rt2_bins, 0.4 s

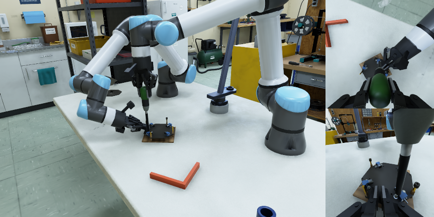R 466 -16 804, -85 28 -45, 34 94 -5, 6. L 465 13 979, 2 4 -100, 37 -93 -3, 36. Camera 917 860 1295, -50 -78 -38, -83 55 -5

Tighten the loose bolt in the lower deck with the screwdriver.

0 128 127 128 128 128 128 230 129 124 128 130 129 128 176
